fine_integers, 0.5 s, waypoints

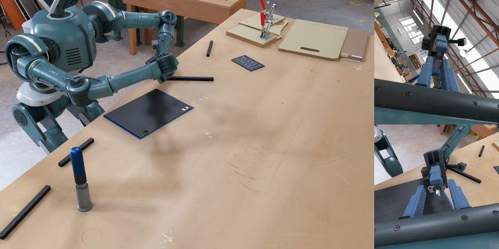R 453 63 216, -56 66 -50, 50 75 43, 44. L 443 79 203, 55 -66 50, -67 1 75, 17. Base. Camera 1249 -1188 991, -39 72 -58, 87 48 2
45298,6276,21606,-3851,-21791,-8163,4368,44260,7860,20252,11047,906,11094,1654,0,0,0

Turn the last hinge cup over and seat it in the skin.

45294,6275,21607,-3822,-21829,-8199,112,44267,7880,20278,11046,906,11094,0,-14,11,3
